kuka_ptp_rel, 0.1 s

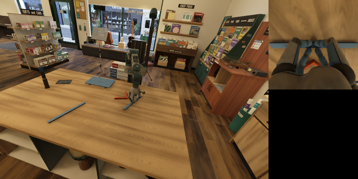R joints 5 -28 58 67 0 55 89, 682 180 27, 0 0 -100, 40 -91 0, 21, tips 0 -19 158, 19 0 157, 0 21 158, -21 0 158. Torso joints 562. Base. Camera 1578 340 695, -84 -16 -51, -24 96 10

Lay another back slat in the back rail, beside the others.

PTP_REL {A1 0.15, A2 -0.05, A3 -1.42, A4 0.36, A5 0.03, A6 1.06, A7 -0.37}
GRIP(6.2)
